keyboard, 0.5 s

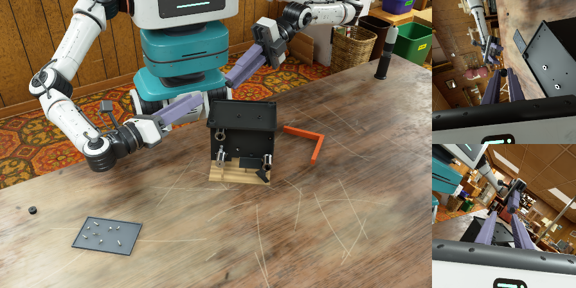R -60 525 825, 75 -12 65, 54 -46 -71, 36. L 38 498 874, -67 39 -63, 32 92 23, 17. Base. Camera 798, 0 63 78, 100 1 0

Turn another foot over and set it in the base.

R> a83 f48 s22 k11 e2 j16 L> d29 f19 s18 i15 q4 l13 x17
